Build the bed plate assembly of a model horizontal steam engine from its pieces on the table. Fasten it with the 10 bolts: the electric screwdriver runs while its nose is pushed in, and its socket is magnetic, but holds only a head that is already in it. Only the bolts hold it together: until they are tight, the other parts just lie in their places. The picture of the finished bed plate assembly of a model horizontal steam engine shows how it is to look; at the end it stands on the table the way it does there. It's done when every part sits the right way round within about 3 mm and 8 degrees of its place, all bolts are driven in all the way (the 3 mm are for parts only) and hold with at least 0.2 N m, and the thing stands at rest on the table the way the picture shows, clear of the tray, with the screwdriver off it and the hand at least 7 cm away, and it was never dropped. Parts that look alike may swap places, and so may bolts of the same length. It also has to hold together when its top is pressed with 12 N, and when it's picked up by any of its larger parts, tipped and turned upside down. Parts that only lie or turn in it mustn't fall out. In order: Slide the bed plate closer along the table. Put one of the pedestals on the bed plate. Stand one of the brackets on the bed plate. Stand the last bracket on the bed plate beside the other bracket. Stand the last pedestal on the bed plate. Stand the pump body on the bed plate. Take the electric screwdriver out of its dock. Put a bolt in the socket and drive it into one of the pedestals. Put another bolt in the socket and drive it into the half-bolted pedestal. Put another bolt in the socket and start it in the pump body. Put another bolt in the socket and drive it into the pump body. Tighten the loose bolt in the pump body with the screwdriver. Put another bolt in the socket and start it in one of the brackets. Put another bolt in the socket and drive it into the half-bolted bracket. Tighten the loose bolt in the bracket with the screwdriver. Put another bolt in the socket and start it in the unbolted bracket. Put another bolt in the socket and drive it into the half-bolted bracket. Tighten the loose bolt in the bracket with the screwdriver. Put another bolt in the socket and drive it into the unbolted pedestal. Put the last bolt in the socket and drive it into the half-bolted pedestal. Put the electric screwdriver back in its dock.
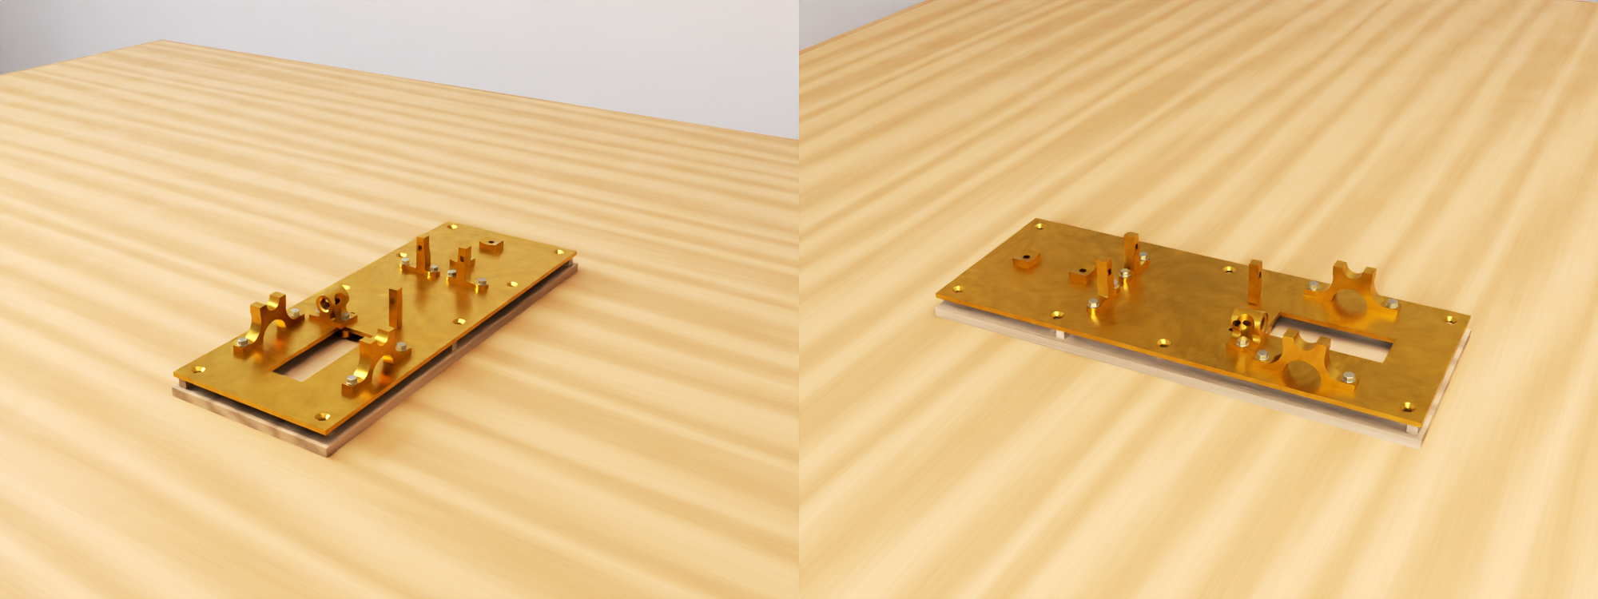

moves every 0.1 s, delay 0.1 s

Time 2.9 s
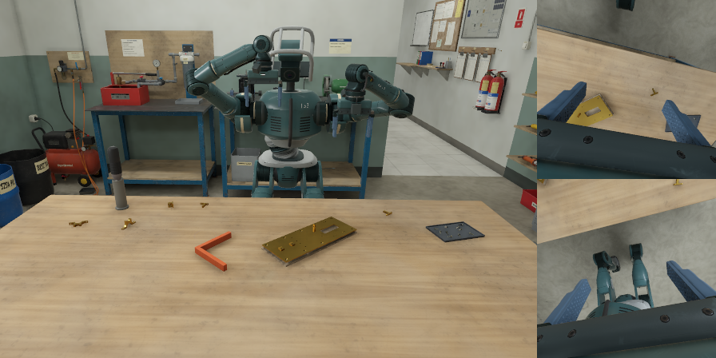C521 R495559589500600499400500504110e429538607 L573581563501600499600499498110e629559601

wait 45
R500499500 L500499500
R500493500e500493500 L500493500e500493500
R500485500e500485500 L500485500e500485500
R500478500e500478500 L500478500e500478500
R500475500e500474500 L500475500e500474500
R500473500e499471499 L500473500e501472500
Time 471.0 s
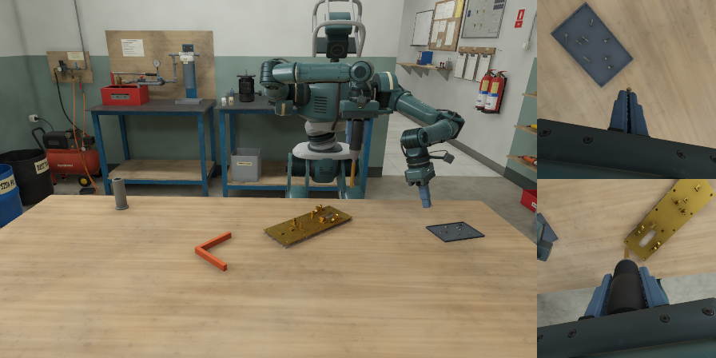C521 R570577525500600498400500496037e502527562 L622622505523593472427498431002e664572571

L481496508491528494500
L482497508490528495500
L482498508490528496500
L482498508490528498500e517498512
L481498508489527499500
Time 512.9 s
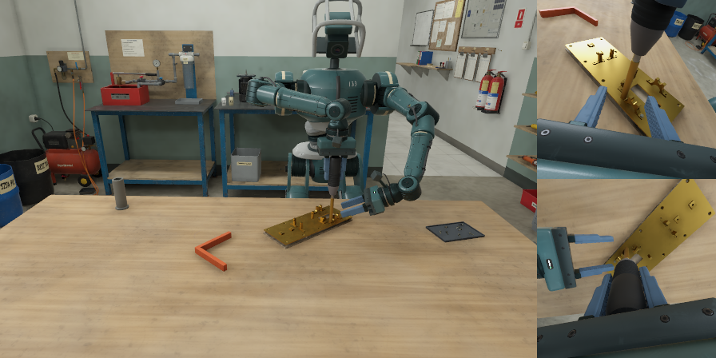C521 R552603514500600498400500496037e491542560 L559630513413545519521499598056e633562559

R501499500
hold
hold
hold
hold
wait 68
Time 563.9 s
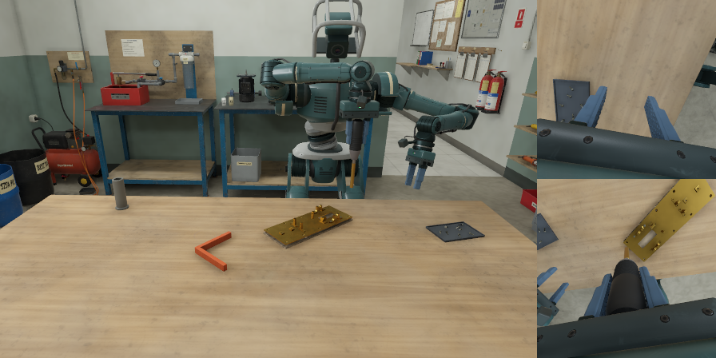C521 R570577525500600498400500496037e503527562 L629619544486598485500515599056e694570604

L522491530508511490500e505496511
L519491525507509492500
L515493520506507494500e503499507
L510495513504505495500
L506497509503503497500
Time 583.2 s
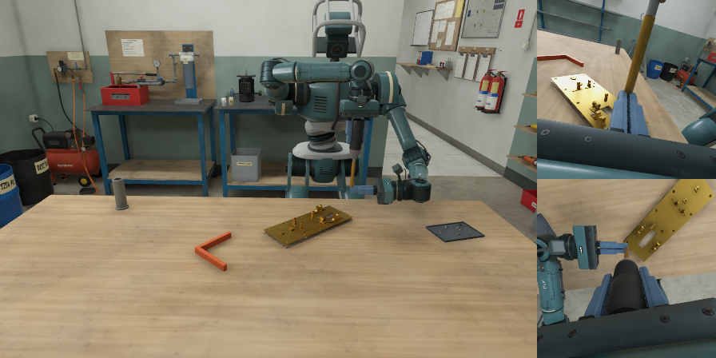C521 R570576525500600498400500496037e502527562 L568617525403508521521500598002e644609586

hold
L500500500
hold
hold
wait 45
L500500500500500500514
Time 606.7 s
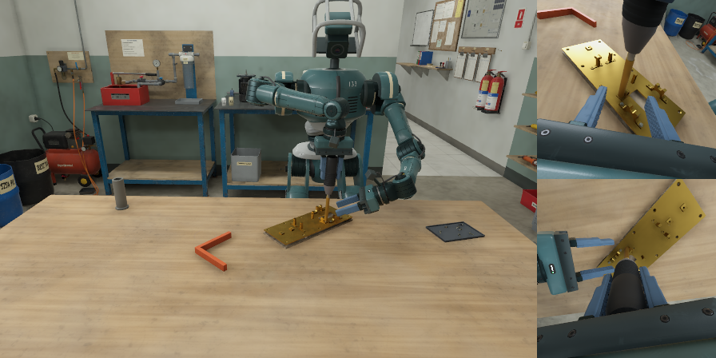C521 R549602513498600501400498496037e491541560 L555630514413545519521499598056e633598573

R498500498
hold
hold
R501500499
R502500500
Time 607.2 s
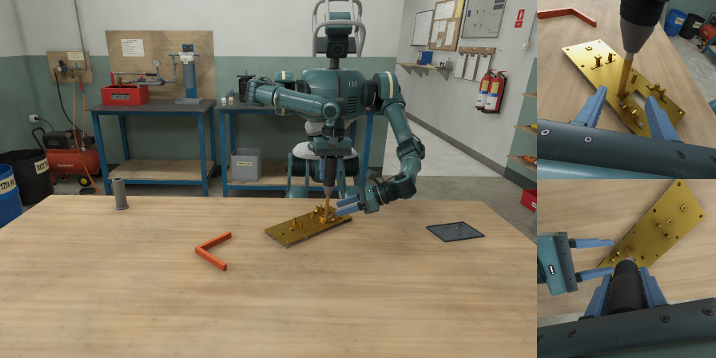C521 R548603512499600501400499496037e491542560 L555630514413545519521499598056e633598573

hold
R501500501
hold
R499500500
hold
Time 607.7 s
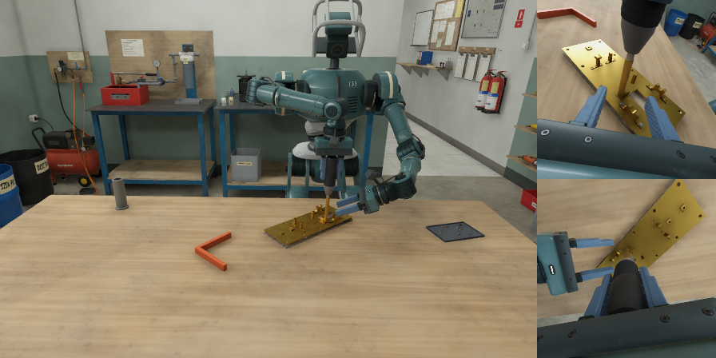C521 R549603513498600501400498496037e491541560 L555630514413545519521499598056e633598573

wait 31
R500501500
R500503500
R501506499
R501507499
R501506500
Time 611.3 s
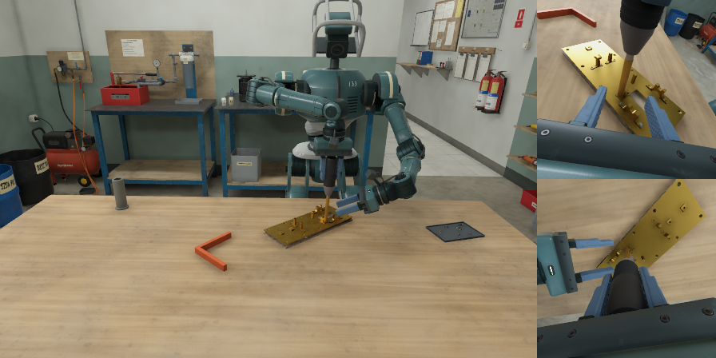C521 R549603513498600501400498496037e491542560 L555630514413545519521500598056e633598573

R500506501
hold
hold
R500506500
hold
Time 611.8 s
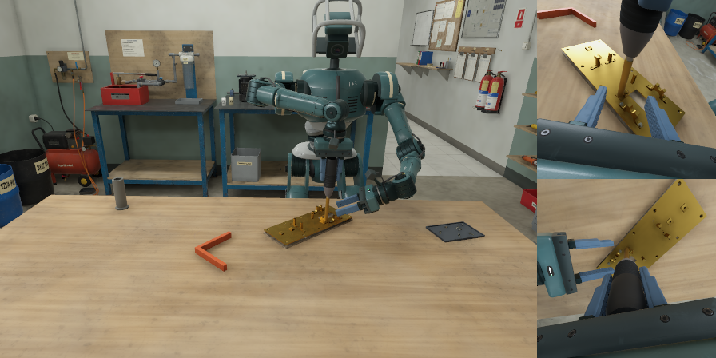C521 R549604513498600501400498496037e491542560 L555630514413545519521499598056e633598573

hold
R500503500
R500501500
R501499500
R501499500
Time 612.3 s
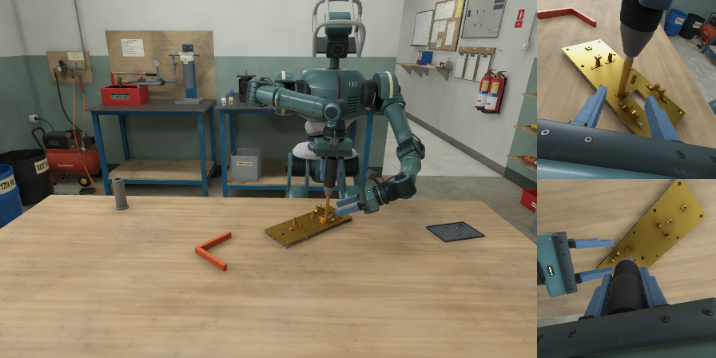C521 R549603513498600501400498496037e491542560 L555630514413545519521499598056e633598573

hold
hold
hold
hold
hold
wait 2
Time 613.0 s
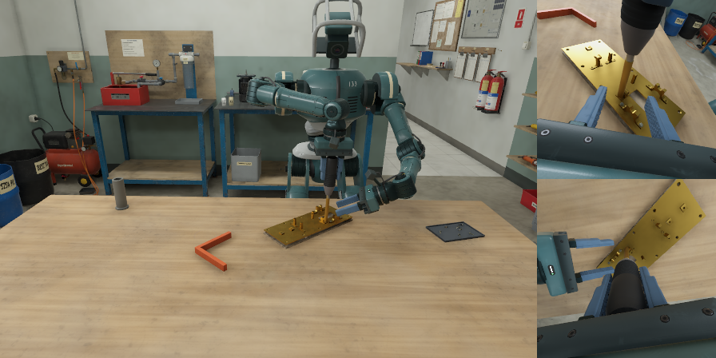C521 R549603513498600501400498496037e491542560 L555630514413545519521499598056e633598573

hold
hold
hold
hold
hold
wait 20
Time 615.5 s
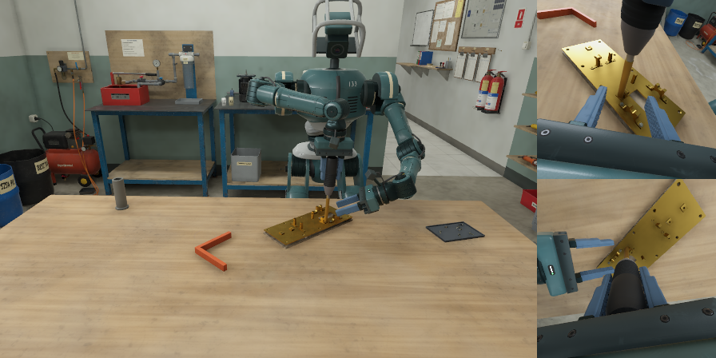C521 R549603513498600501400498496037e491542560 L555630514413545519521499598056e633598573

hold
hold
hold
hold
hold
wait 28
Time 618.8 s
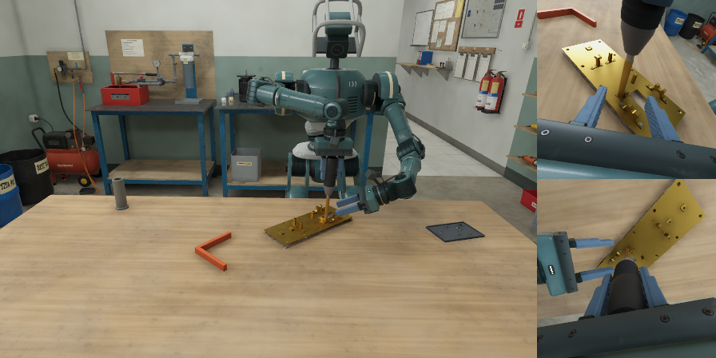C521 R549603513498600501400498496037e491542560 L555630514413545519521499598056e633598573

hold
hold
hold
hold
hold
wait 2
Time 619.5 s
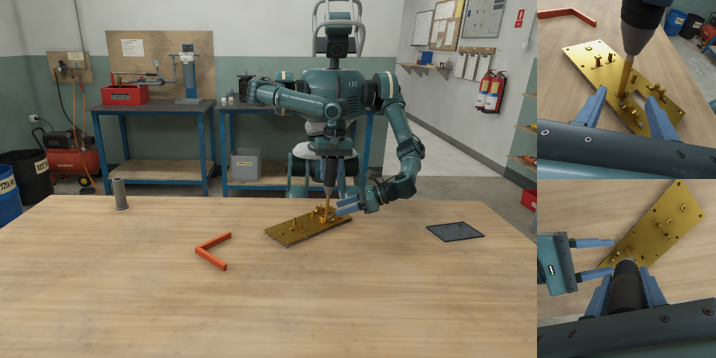C521 R549603513498600501400498496037e491542560 L555630514413545519521499598056e633598573

hold
L500500500500500500497
R500494500 L506500500499498497500
R499483500 L515499500499496493492
R500468499 L527497500499494488500
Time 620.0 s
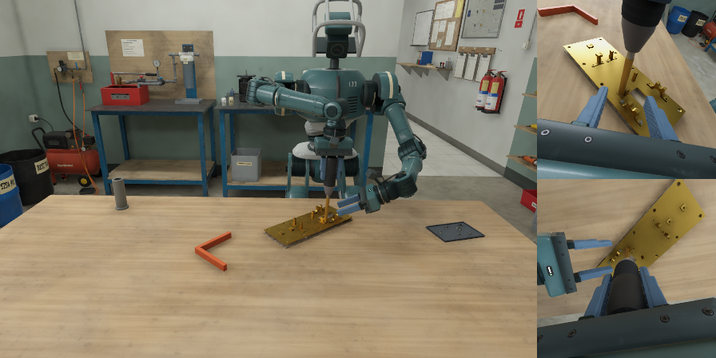C521 R549600513498600501400498496037e491540561 L558630514415550516518499598045e637599574

R501459499 L537495500498493484491
R503455500e506477504 L546496500498491480500
R505455501 L553498499498490477490
R516465509499500499500 L555499499499490476500
R532480519 L555499498500489476490e527483504
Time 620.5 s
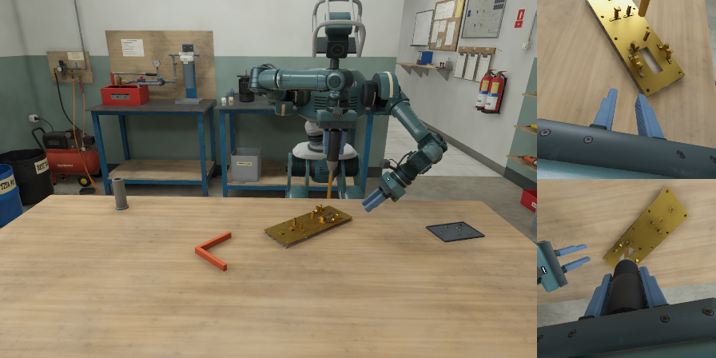C521 R552579514499600500400499496037e494530562 L584628514439579501500499600027e658592577

R538492523499500499500 L555499501502489475500
R536497522 L555499503503489475492
R526500517 L556500503504489475500
R517500511 L557502502505489475500
R509500505499500499500 L557504500506489475500
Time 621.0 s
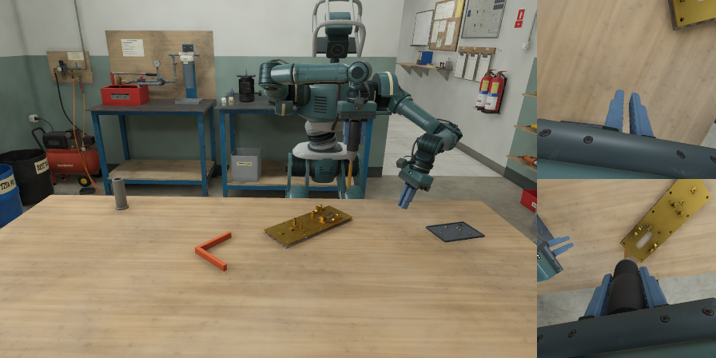C521 R568577524500600499400500496037e501528562 L612628515478597497480498598010e667584578

R503499502 L556507499507489475500
L555510499508489476500
L553512499508490478503
R500499500 L547513499507491481503
L538515499506493485495
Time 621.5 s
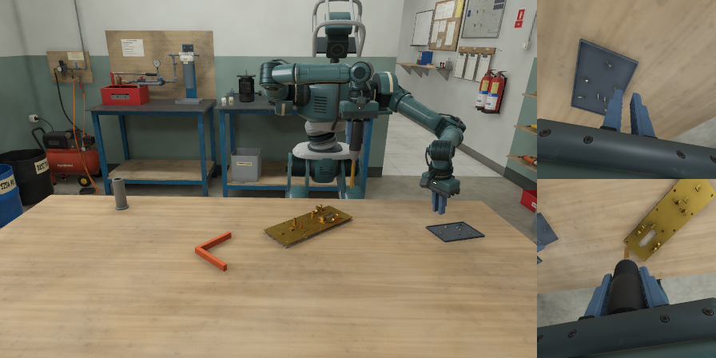C521 R569577525501600498400501496037e502528562 L645633514524596512458499591013e667577575

L522515499504496491500
L507514500502498496500
L501510501
L499504500
hold
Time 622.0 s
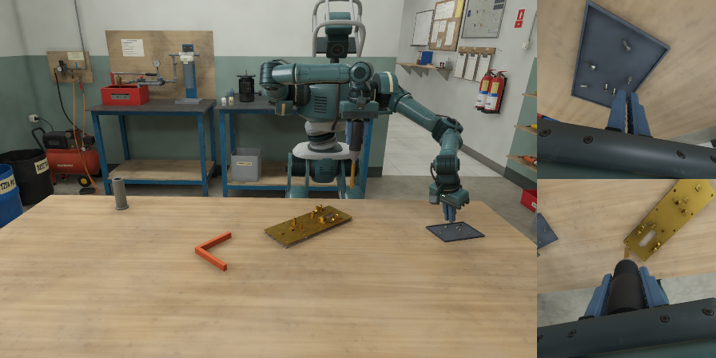C521 R569577525501600498400501496037e502528562 L651639514531593517454499589006e664578574

hold
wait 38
L500501500
L500505500
L499509501500499500500
L499510501
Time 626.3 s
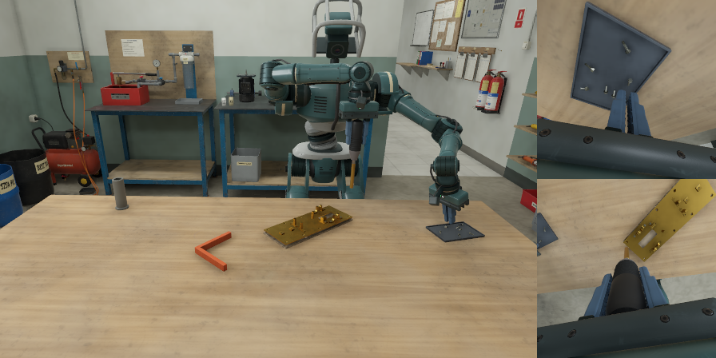C521 R569577525501600498400501496037e502528562 L651640514531593517454499589006e664579574

L499509500
L499507500
L499505500499500500500
L498503499498500502500
L496501498498500505500
